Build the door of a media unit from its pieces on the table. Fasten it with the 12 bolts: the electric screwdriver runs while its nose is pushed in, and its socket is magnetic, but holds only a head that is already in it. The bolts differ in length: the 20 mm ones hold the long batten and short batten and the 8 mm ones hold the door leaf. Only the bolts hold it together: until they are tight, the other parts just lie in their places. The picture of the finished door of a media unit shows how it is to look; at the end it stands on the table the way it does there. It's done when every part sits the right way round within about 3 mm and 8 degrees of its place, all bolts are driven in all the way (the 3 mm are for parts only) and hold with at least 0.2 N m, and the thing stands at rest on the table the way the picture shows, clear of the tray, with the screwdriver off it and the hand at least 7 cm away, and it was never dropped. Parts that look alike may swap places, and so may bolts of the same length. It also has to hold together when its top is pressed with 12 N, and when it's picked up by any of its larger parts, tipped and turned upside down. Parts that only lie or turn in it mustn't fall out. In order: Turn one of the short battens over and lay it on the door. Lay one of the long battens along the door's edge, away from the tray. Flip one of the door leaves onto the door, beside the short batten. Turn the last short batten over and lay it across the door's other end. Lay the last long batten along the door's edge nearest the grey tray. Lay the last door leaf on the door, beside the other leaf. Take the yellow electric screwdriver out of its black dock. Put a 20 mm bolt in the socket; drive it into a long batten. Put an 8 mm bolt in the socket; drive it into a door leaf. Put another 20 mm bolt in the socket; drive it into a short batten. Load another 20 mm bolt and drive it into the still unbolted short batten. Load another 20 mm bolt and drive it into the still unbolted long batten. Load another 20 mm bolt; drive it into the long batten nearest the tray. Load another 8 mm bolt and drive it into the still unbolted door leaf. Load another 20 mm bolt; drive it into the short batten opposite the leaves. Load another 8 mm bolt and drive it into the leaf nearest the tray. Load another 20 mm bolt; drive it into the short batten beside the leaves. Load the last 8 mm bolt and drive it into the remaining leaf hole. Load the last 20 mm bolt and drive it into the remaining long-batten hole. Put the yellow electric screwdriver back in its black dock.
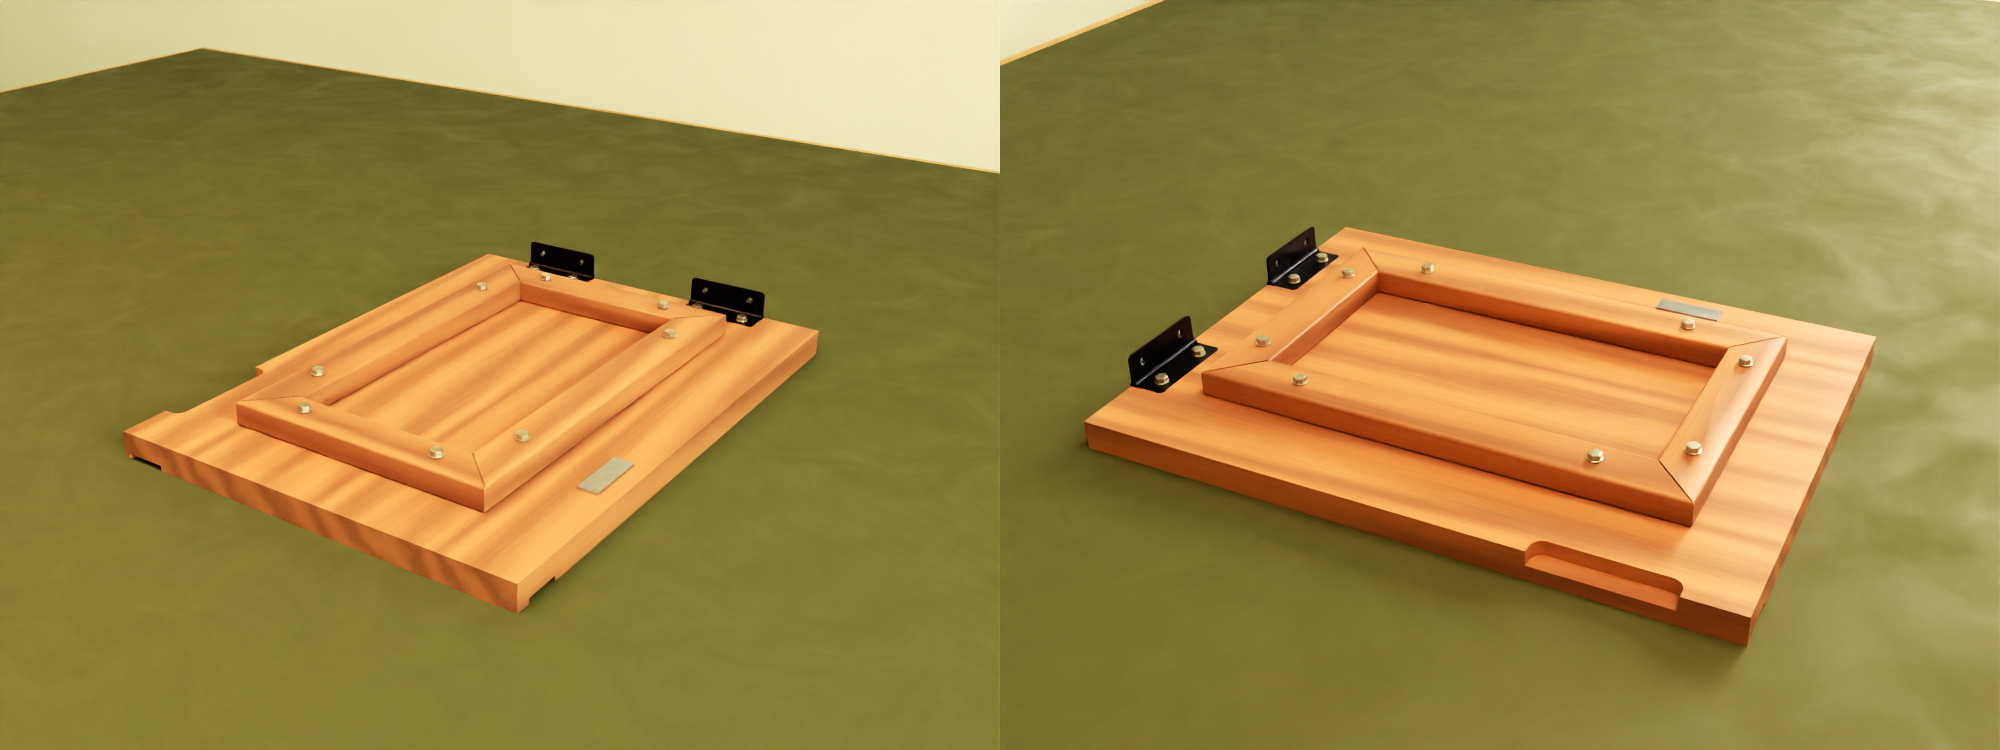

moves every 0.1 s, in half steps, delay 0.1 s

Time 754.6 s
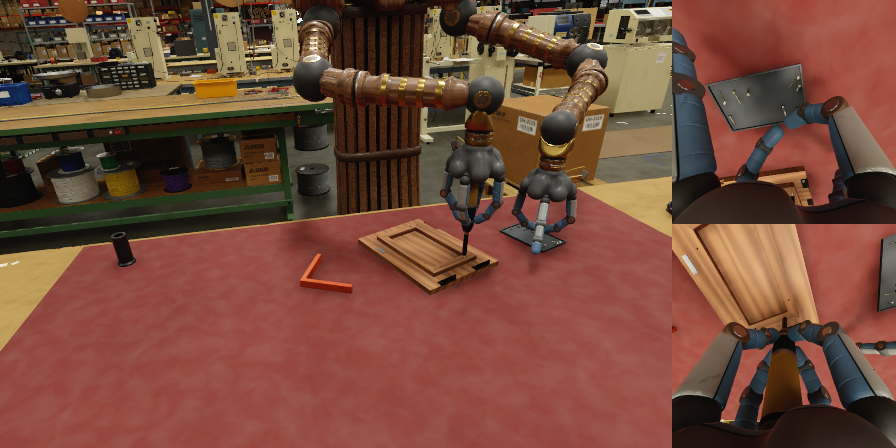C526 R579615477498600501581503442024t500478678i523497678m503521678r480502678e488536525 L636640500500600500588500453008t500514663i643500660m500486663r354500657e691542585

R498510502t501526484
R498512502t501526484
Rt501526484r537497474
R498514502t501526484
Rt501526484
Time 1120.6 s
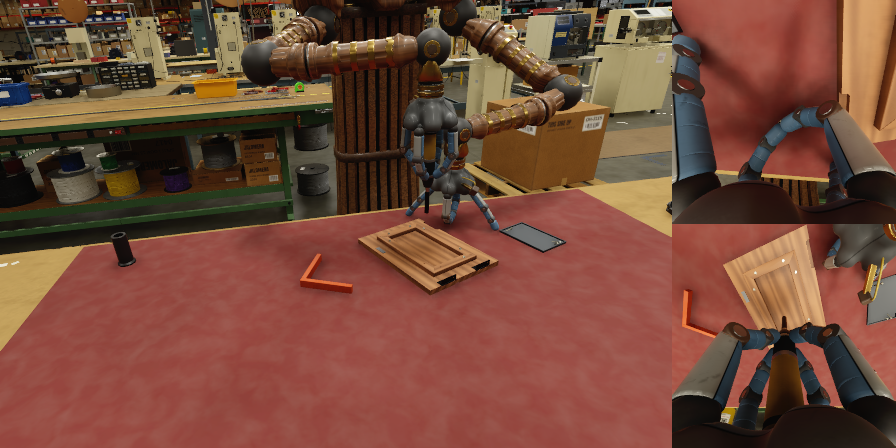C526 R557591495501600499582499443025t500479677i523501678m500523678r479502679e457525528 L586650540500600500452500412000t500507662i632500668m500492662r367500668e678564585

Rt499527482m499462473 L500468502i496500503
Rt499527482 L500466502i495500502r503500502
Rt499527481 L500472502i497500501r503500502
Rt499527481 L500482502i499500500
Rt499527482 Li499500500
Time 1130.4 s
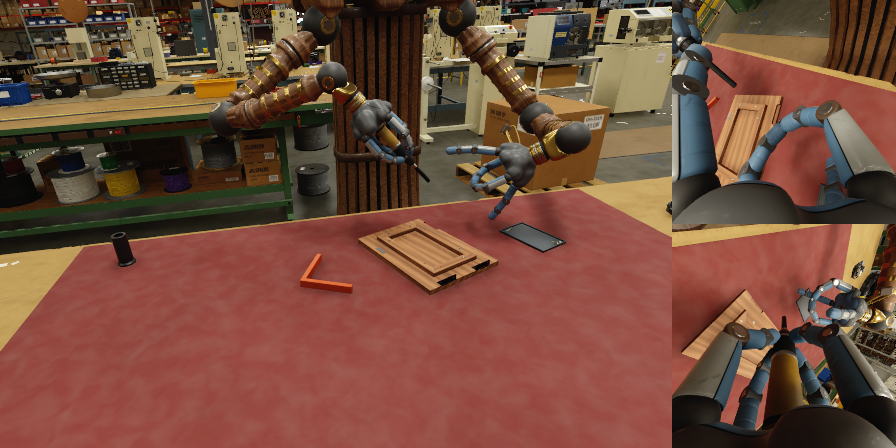C526 R547591535569572493546450427024t500479678i523501678m500522678r479502679e412572587 L598617535422554533529485594000t500508663i624500673m500493663r374500673e675590614

R570500514t498527482i467500478
R573500503t498527482
R560498499t498527482
R544496501t498527482
R528496501t498527482
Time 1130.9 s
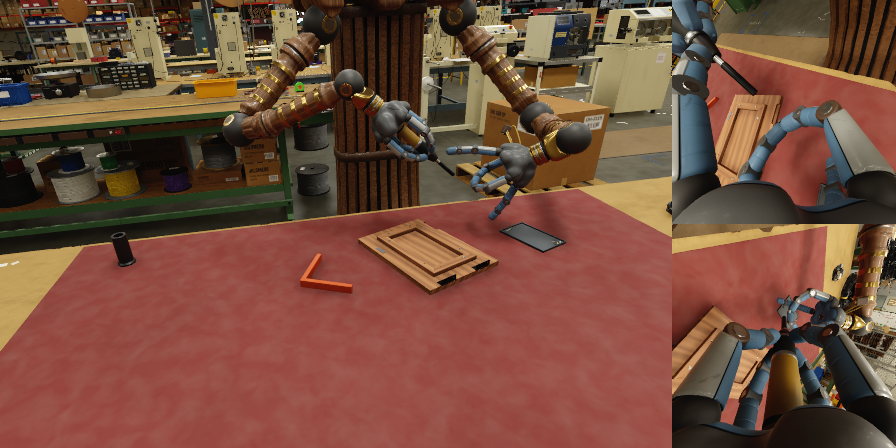C526 R565591538574567494541448425024t500479678i523501678m500522678r479502679e423580582 L598618534422554533529485594000t500508663i624500673m500493663r374500673e675589613

R516496500t498527482
R506496499t498527482
Rt498527482
Rt498527482
Rt498527482
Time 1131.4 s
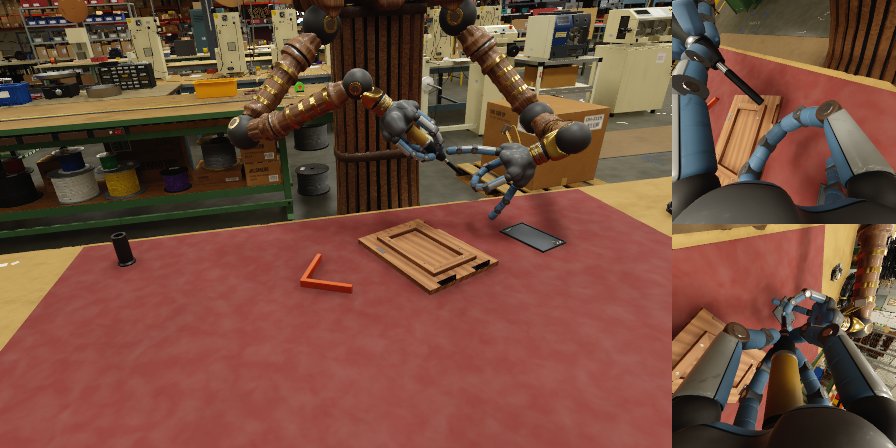C526 R569591537574567494541447425024t500479678i523501678m500522678r479502679e427580579 L598618535422554533529485594000t500508663i624500673m500493663r374500673e675589614

Rt498527482
Rt498527482
Rt498527482
Rt498527482
Rt498527482
Rt498527482
Rt498527482
Rt498527482
Rt498527482
Rt498527482
Rt498527482
Rt498527482
Rt498527482
Rt498527482r536500475
Rt498527482
Rt498527482
Rt498527482
Rt498527482
Rt498527482
Rt498527482
Rt498527482
Rt498527482m499462472
Rt498527482
Rt498527482
Rt498527482
Rt498527482
Rt498527482
Rt498527482 L500498502498498500500
Rt498527482 L500498502494492501500
Rt498527482 L499498506488482501500t500497497
Rt498527482 L499500508482474500500
Rt498527482 L499500508480468500500
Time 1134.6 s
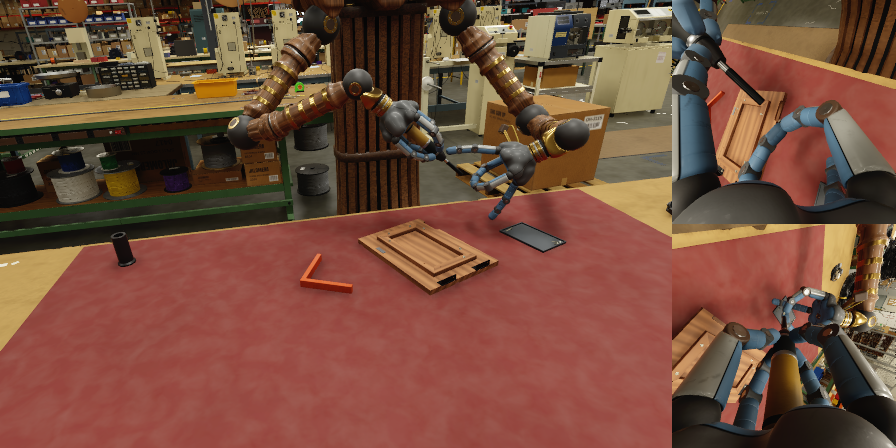C526 R569591537574566494541447426024t500479678i523501678m500522678r479502679e427581579 L598618535419556518518493598000t500508663i624500673m500493663r374500673e673595624

R500498504500502500500t498527482 L499498508478466503500
R500498502t498527482 L499498506480472502500e459544577
Rt498527482 L498498504486480502500
R498498500t498527482 L500498502492488501500
Rt498527482 L500498502498496500500
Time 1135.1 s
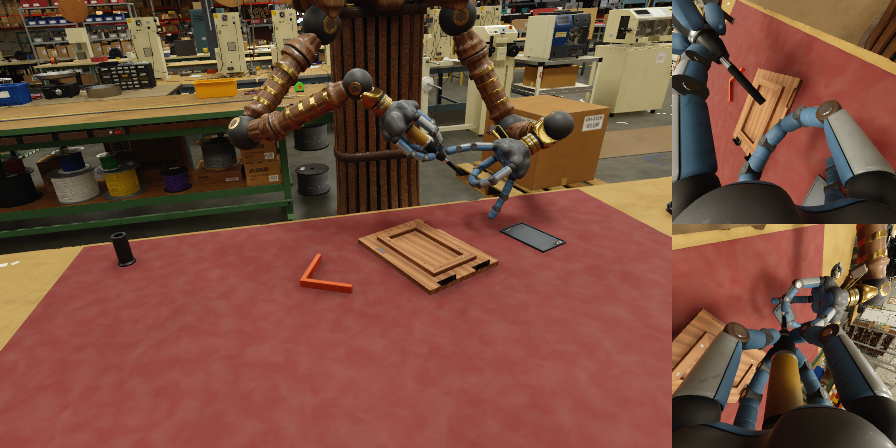C526 R569591537575566493540447425024t500479678i523501678m500522678r479502679e427581579 L598617535417555491495509599000t500508663i624500673m500493663r374500673e662605642

Rt498527482
Rt498527482
Rt498527482
Rt498527482
Rt498527482
Rt498527482
Rt498527482
Rt498527482
Rt498527482i467500479
Rt498527482
Rt498527482
Rt498527482 Lm499503498
Rt498527482
Rt498527482
Rt498527482
Rt498527482
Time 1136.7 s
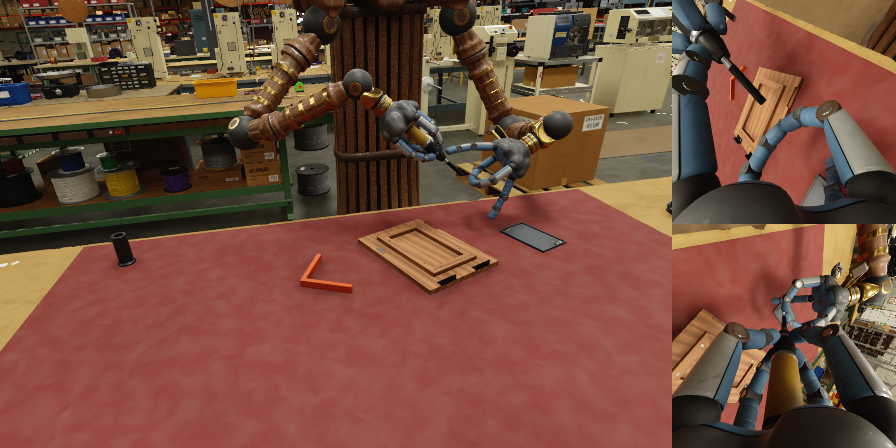C526 R569591537575566493540447425024t500479678i523501678m500522678r479501679e427581579 L598617535417555491495508600000t500508662i624500673m500493663r374500673e663605642

Rt498527482
Rt498527482
Rt498527482
Rt498527482 Lm500503498
Rt498527482
Rt498527482
Rt498527482
Rt498527482r536499475
Rt498527482
Rt498527482
Rt498527482
Rt498527482
Rt498527482
Rt498527482 Lt500497498
Rt498527482 L496494502i501500499m500502498r499500499
Rt498527482 L490490503t500498498i502500499
Rt498527482 L484484504500502500500i503500498m500502499
Rt498527482 L480480504502504500500i504500498r498500499
Rt498527482 L480480504r498500498
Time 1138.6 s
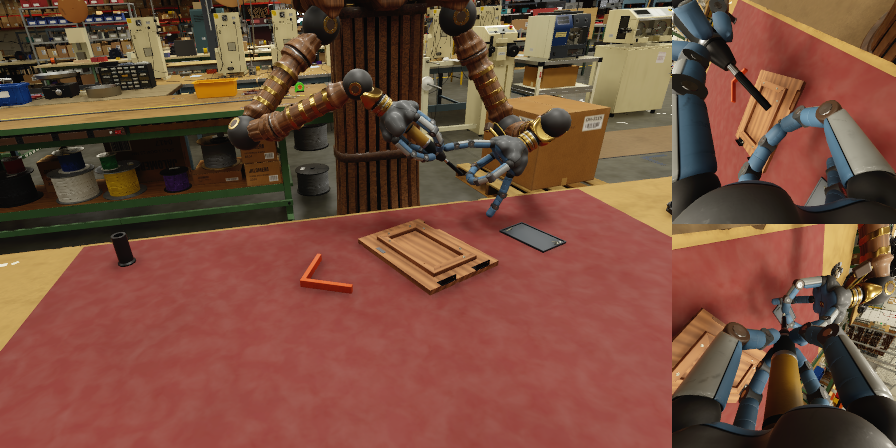C526 R569591537575566493540447425024t500479678i523501678m500522678r479501679e427581579 L595615535417555492496508600000t500507662i626500672m500493663r374500672e663605641

Rt498527482i468500479 L484482502500502500500i503500498r497500498
Rt498527482 L488484503500502500500m500501499
Rt498527482 L492488503i502500499
Rt498527482 L494494503i502500499r499500499
Rt498527482 L494498503r499500499
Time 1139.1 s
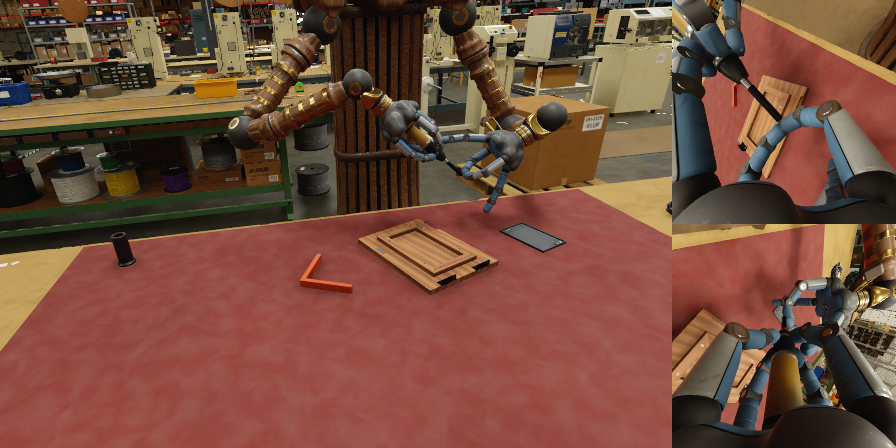C526 R569591537575566493540447425024t500479678i523501678m500522678r479501679e427581579 L592611535417556494497507600000t500508662i630500670m500493663r370500670e664604638

Rt498527482 L494500503
Rt498527482 L494500503i501500499
Rt498527482 L496500502r499500500
Rt498527482
Rt498527482 L498500502502506500500
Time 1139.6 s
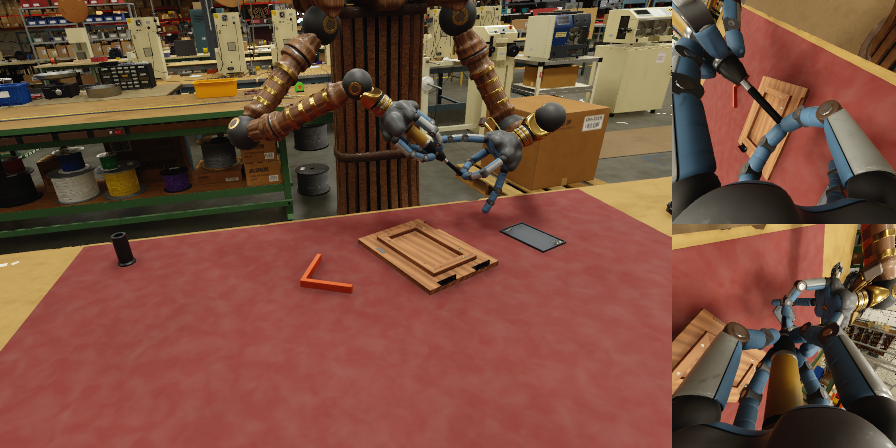C526 R569591537574567493540447425024t500479678i523501678m500522678r479501679e427581579 L591612535417556494497507600000t500507662i631500669m500493662r368500669e663605638

Rt498527482 L496498502506510499500t500498499
Rt498527482 L498498500510514499500
Rt498528482 L498498500510514499500
Rt498527482r537500475 L498498502500500500500
Rt498528482m500462473 L498498504488482501500
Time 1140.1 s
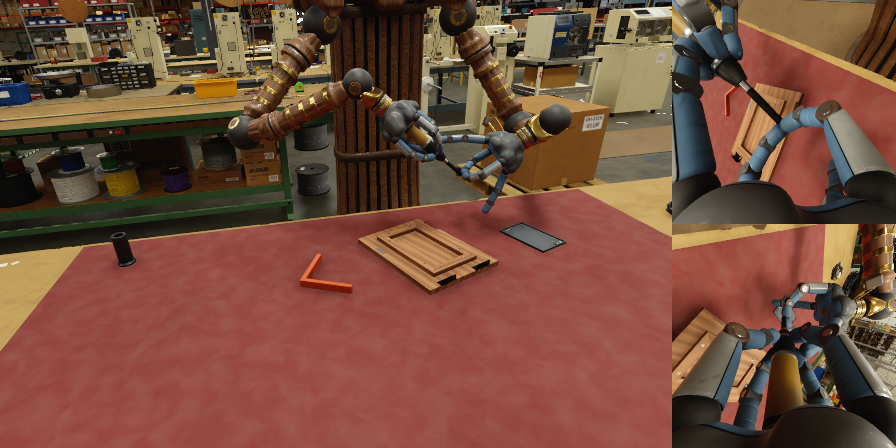C526 R569591537574567493540448425024t500479678i523501678m500522678r478501679e427581579 L591612535418556505507501600000t500507662i631500669m500492663r369500669e668600631

Rt498528482 L499498508482474502500
Rt498527482 L499498508480474502500e426546569
Rt498527481 L498498504
Rt498528481 L498498498502500498500
Rt498527482 L498500498510510499500
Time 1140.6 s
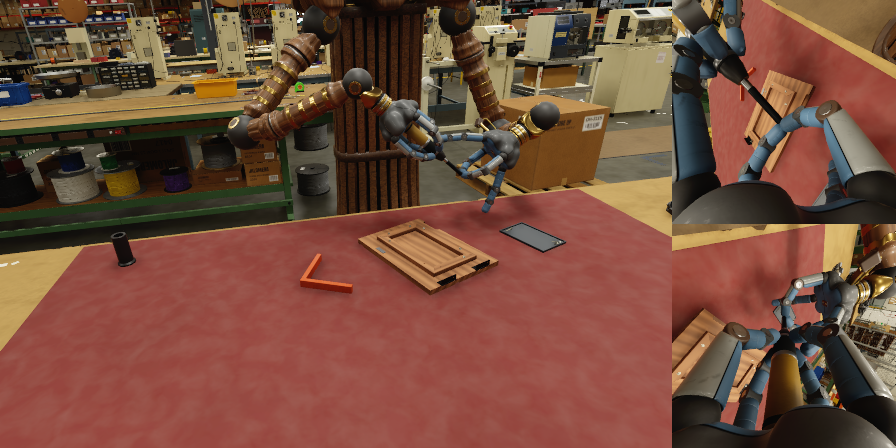C526 R569590538574567493540447425024t500479677i523501678m500522678r479502679e427581579 L591611536418554484490513599000t500507662i631500669m500492663r369500669e655609645

Rt498527482 L500500498510514499500
Rt498527482 L500498500506510499500m501502499
Rt498527482
Rt498527481
Rt498527481
